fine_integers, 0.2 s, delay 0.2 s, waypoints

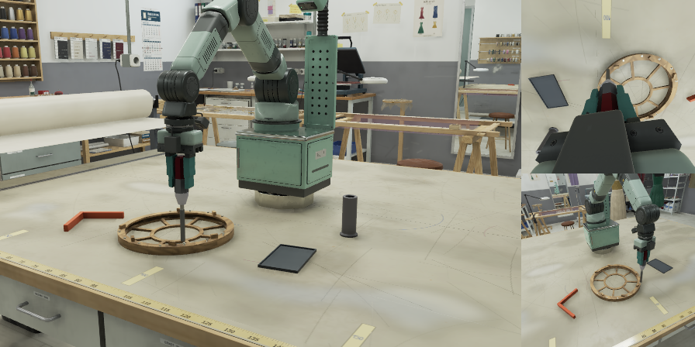R 551 34 183, 0 -1 -100, 20 -98 1, 32. Camera 1460 827 465, -83 -52 -22, -53 85 0
55135,3372,18278,31174,3221,38,3178

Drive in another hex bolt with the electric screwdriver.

54968,3263,18278,31168,3226,52,0
